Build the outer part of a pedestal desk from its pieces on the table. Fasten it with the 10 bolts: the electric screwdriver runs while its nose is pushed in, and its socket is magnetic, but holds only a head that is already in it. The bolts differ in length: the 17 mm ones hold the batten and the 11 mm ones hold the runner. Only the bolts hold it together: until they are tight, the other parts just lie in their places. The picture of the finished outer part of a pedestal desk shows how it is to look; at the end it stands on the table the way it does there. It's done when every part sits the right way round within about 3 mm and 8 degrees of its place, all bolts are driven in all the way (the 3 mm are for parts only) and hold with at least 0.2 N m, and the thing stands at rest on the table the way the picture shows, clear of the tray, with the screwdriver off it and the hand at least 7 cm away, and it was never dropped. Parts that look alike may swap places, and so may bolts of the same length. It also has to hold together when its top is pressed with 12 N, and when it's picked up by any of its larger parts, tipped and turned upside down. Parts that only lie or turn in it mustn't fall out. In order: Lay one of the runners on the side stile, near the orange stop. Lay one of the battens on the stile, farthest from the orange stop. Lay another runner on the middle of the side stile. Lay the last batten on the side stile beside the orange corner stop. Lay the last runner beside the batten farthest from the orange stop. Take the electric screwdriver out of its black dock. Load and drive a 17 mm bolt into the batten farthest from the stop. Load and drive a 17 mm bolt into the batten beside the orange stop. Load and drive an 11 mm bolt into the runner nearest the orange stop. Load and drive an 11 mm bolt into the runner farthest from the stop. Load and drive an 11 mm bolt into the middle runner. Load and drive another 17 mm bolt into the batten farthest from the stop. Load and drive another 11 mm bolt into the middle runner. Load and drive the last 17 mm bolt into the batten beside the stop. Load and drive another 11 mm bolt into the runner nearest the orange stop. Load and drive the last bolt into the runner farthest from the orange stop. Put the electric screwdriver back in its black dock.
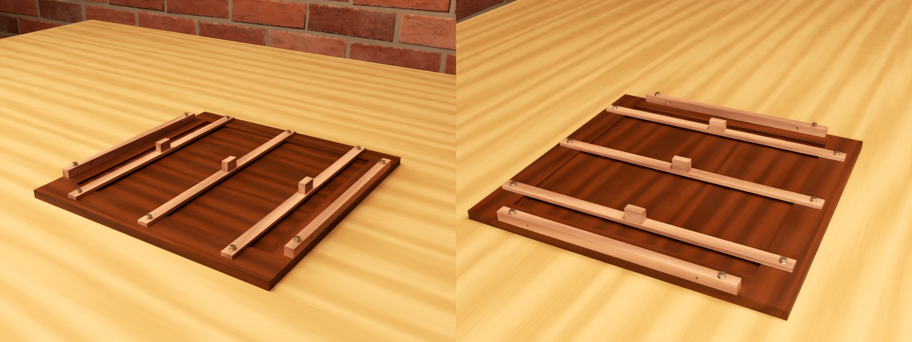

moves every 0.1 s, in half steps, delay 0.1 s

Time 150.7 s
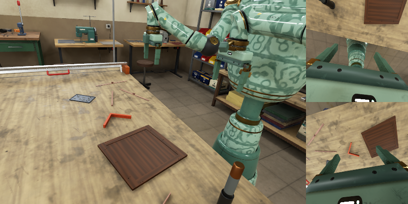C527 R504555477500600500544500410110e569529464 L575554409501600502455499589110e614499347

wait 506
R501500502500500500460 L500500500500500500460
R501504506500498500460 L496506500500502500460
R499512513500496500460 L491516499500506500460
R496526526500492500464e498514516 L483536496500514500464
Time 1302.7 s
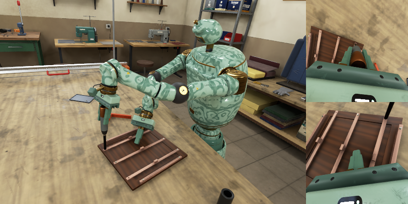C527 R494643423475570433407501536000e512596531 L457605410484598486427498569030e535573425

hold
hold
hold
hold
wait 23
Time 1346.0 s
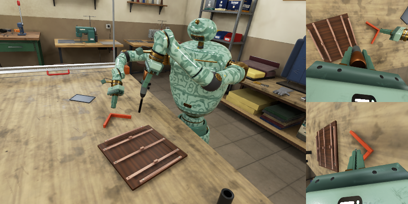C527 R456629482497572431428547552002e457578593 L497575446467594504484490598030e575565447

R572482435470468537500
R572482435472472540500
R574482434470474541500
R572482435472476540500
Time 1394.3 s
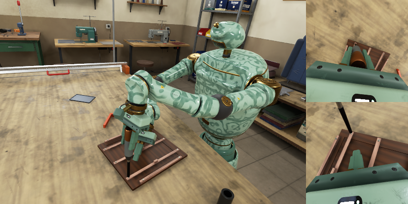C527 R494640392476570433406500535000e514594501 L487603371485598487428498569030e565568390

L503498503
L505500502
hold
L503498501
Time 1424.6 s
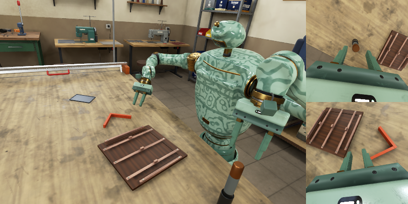C527 R489620478476571433406500535030e515577586 L568576342485598486427499569055e639558354

done
